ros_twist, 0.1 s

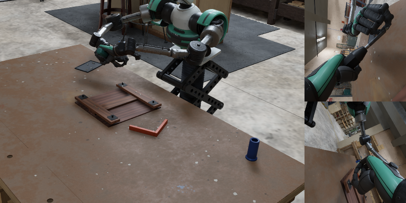R 547 -1 849, 16 64 -75, -56 69 47, 0, tips 18 40 106, 19 53 108, 7 44 65, -10 43 58, -22 41 52. L 708 7 908, 57 -33 -75, 23 94 -24, 0, tips 37 -65 102, 20 -36 72, 5 -34 72, -9 -29 69, -21 -28 68. Base. Camera 1787 1589 1714, -60 -65 -47, -75 66 5

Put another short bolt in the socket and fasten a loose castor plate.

right_twist: {linear: {x: 0.000, y: 0.000, z: 0.000}, angular: {x: 0.32, y: 0.09, z: 0.26}}
right_gripper: {position: 0.000}
right_thumb: {thumb_x: 0.000, thumb_y: 0.000, thumb_z: 0.000}
right_index: {index_x: 0.000, index_y: 0.000, index_z: 0.000}
right_middle: {middle_x: 0.000, middle_y: 0.000, middle_z: 0.000}
right_ring: {ring_x: 0.000, ring_y: 0.000, ring_z: 0.000}
right_little: {little_x: 0.000, little_y: 0.000, little_z: 0.000}
left_twist: {linear: {x: 0.000, y: 0.000, z: 0.000}, angular: {x: 0.00, y: 0.00, z: 0.00}}
left_gripper: {position: 0.000}
left_thumb: {thumb_x: 0.000, thumb_y: 0.000, thumb_z: 0.000}
left_index: {index_x: 0.000, index_y: 0.000, index_z: 0.000}
left_middle: {middle_x: 0.000, middle_y: 0.000, middle_z: 0.000}
left_ring: {ring_x: 0.000, ring_y: 0.000, ring_z: 0.000}
left_little: {little_x: 0.000, little_y: 0.000, little_z: 0.000}
cmd_vel: {linear: {x: 0.000, y: 0.000}, angular: {z: 0.00}}
